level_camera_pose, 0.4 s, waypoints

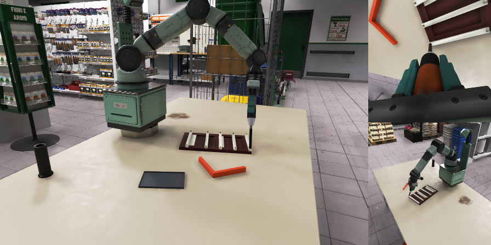R 286 279 987, -11 93 -35, 29 37 88, 36. Camera 450, 0 32 95, 100 0 0
R571570497489593465529537588036

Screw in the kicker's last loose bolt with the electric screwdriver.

R572564502490597479530523593001
